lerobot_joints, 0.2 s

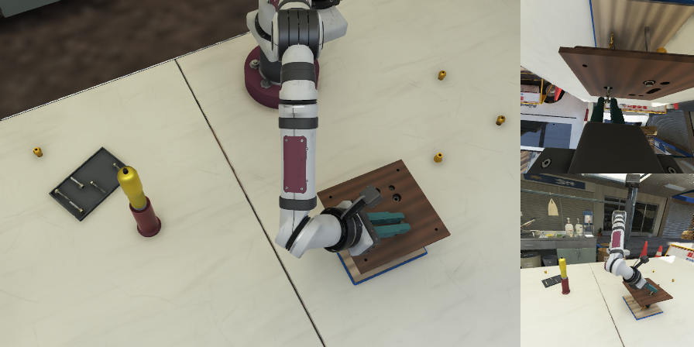R joints 25 57 73 20 100 15, 467 -9 135, 4 83 -56, -100 6 0, 11. Camera 719 -395 1005, -45 21 -87, 43 90 0
{"j1.pos": 24.7, "j2.pos": 57.2, "j3.pos": 72.7, "j4.pos": 20.3, "j5.pos": 99.6, "j6.pos": 15.4, "grip.pos": 13}

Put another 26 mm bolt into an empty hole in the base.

{"j1.pos": 24.7, "j2.pos": 57.1, "j3.pos": 73.1, "j4.pos": 20.7, "j5.pos": 98.6, "j6.pos": 16.1, "grip.pos": 0}
